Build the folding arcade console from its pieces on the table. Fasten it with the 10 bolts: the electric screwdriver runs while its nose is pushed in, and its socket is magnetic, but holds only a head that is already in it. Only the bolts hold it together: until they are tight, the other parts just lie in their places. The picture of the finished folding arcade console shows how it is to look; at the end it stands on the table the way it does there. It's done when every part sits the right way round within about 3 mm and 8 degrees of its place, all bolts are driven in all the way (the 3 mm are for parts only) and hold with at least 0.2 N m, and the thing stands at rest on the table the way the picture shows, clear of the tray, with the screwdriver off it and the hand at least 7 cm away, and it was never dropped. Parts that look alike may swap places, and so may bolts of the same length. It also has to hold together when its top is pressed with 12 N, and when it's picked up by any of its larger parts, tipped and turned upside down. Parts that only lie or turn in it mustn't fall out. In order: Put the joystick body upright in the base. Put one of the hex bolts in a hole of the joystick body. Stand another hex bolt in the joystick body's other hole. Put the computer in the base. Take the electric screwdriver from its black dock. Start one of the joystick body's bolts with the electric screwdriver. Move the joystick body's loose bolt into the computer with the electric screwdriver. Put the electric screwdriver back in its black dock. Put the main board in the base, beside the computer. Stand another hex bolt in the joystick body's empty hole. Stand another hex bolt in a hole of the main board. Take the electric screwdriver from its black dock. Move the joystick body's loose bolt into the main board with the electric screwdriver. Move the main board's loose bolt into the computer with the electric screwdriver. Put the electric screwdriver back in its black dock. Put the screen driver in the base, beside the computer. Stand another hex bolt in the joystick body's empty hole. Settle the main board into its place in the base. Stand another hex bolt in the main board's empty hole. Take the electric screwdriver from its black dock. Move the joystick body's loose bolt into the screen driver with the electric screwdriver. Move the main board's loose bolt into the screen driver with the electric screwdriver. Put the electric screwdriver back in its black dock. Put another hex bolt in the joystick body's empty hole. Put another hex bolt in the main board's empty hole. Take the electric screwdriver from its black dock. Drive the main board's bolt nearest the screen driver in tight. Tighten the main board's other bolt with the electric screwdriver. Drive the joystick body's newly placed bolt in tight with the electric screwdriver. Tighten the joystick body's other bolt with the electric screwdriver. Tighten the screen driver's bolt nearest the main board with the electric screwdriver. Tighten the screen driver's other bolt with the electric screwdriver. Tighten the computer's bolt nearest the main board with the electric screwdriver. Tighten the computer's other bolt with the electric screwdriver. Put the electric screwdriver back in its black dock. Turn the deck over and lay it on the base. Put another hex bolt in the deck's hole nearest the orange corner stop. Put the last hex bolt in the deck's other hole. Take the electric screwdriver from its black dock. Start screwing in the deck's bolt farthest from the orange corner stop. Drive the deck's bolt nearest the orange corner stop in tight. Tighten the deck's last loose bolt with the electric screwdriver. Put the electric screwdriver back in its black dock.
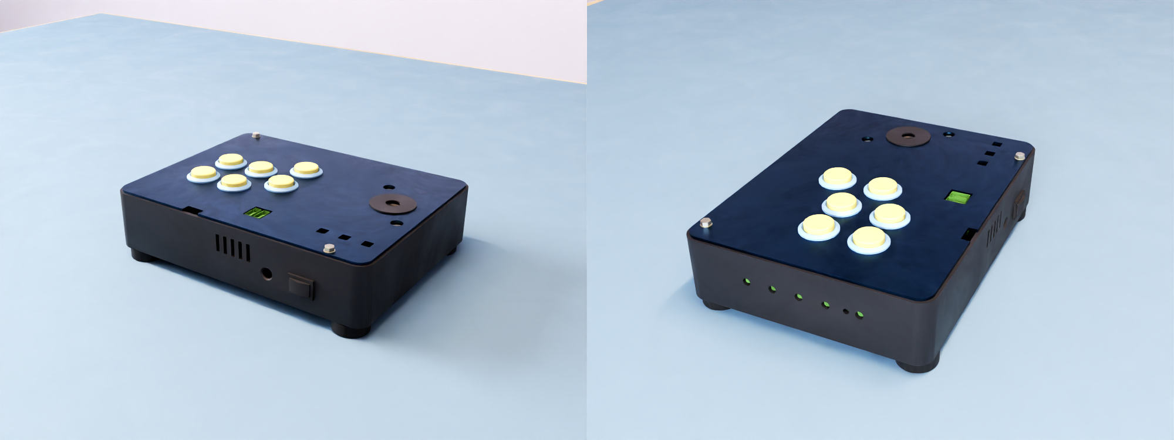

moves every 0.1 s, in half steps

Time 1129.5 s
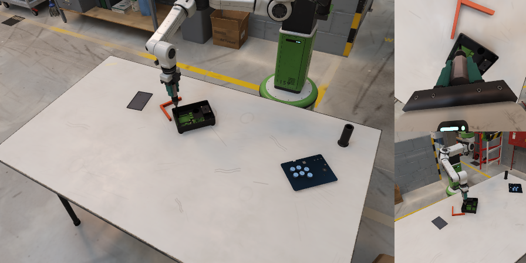C546 R452738543500600500557500582033e491652610

hold
hold
hold
hold
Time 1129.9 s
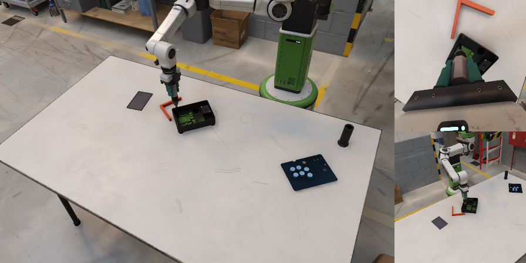C546 R452738543500600500556500583033e491652610

hold
hold
hold
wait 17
R503516501
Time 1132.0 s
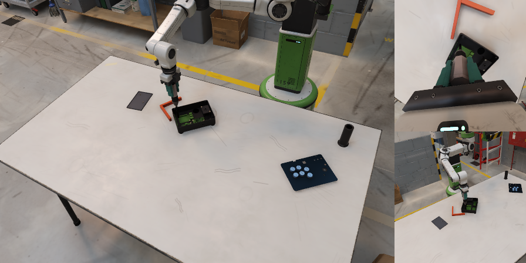C546 R452738543500600500557500582033e491652610

R503510501
R502504499
R500500500
R499496503499500498500
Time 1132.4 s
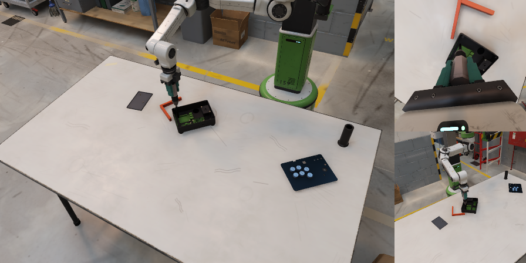C546 R452737543500600500557500582033e491652611

R495500507496500496500
R488502513492500493500
R481504521486500489500
R476504528481500485500
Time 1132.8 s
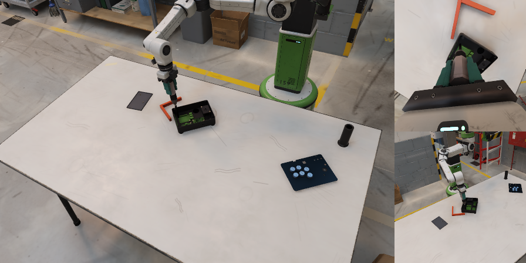C546 R449737547507599492557503582033e492655614

R472508534478500482500
R471510535477500480500
R472514537477502480500
R474514533479502481500
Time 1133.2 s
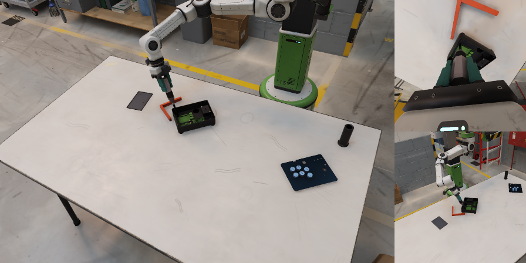C546 R443739554522594474558509581033e494666619

R480514526484500486500
R486512516488500490500
hold
R498502501
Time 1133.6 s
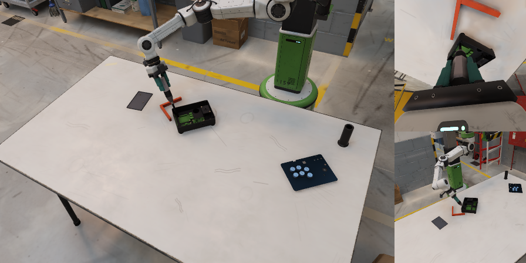C546 R440741557528590467558511580033e494672617

R500496500
R497492504
R496488506
R496480509
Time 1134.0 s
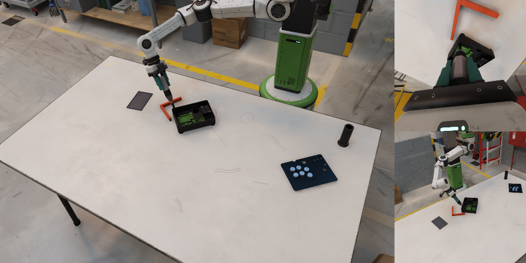C546 R440739557527591468558511580033e494671618

R492472511
R492458511
R499442507498496501500
R518438500497492504500
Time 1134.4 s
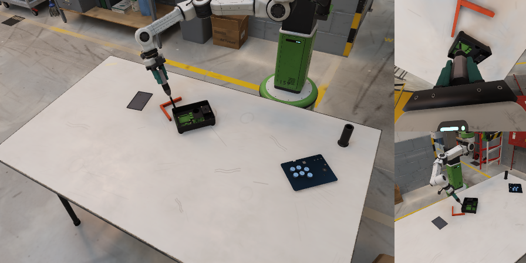C546 R439730559527591468557512581033e494667619

R540450486498490505500
R561464474499486507500
R576468464499484507500
R586470461499482507500
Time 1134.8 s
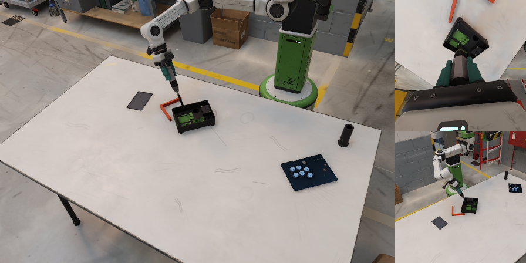C546 R453722553525592471547515587033e497660627

R593470457499482507500
R595470454499482507500
R595468454497480508500
R594470455497480508500
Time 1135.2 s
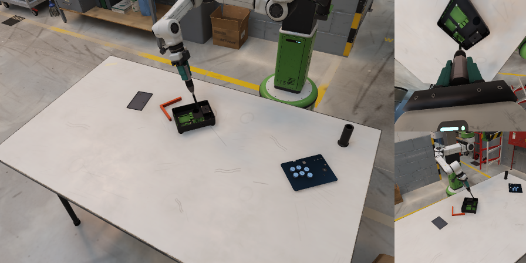C546 R473717544523594473533518592033e499653631

R593472457499482507500
R595472457499482507500
R594470455499480507500
R592470456499480507500e490474471
